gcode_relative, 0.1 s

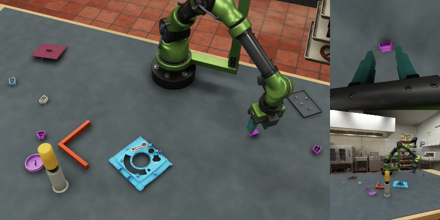R 191 355 59, -13 -11 -98, -64 77 0, 41. Camera 990 333 993, -61 -23 -76, -35 94 0

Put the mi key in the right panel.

G91 G1 X-1.0 Y-0.4 Z-1.5
